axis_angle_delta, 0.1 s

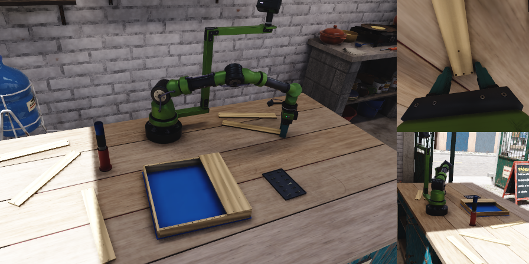R 182 546 12, 0 0 -100, -80 60 0, 56. Camera 1088 -319 751, -76 35 -55, 39 92 5

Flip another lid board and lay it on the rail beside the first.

position: 0.0 0.0 0.0; gripper: 5.3
